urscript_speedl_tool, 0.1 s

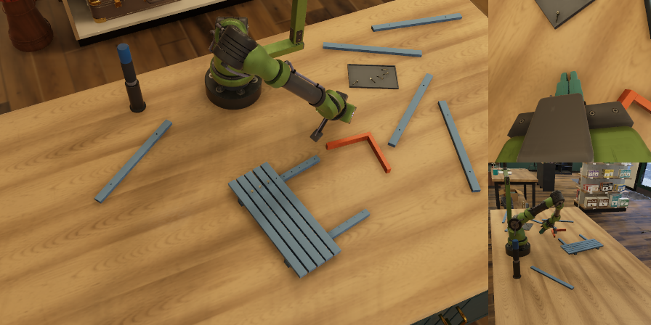R 270 1153 986, 30 78 55, 88 0 -47, 6. Camera 1171, 0 82 57, 100 1 0

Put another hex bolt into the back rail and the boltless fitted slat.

speedl(in_tool([0.031, 0.000, -0.039, 0.00, 0.00, 0.00]), a=5)
rq_move(237)
